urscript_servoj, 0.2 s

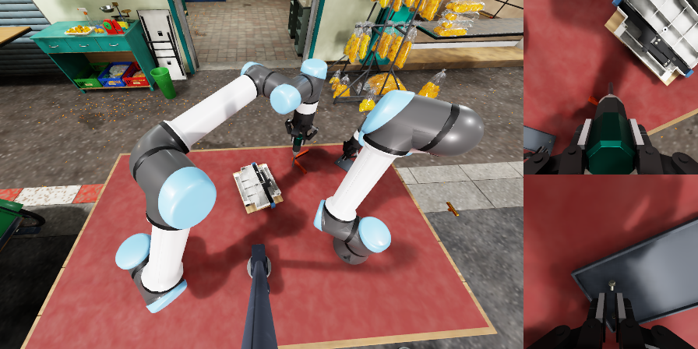R joints -33 19 116 129 84 -137, 558 -553 40, -3 15 -99, -97 -23 -1, 8. L joints 47 32 52 83 90 17, 442 -196 319, -2 0 -100, 50 87 -1, 33. Camera -89 -5 852, 56 -4 -83, -6 -100 0
servoj([-0.5748, 0.3283, 2.0279, 2.2504, 1.4715, -2.3867]) # right
rq_move(230) # right
servoj([0.8264, 0.5654, 0.9057, 1.4504, 1.5624, 0.3033]) # left
rq_move(156) # left

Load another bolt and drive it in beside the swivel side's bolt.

servoj([-0.5748, 0.3302, 2.0287, 2.2531, 1.4715, -2.3861]) # right
rq_move(228) # right
servoj([0.8273, 0.5643, 0.9053, 1.4512, 1.5647, 0.3041]) # left
rq_move(254) # left
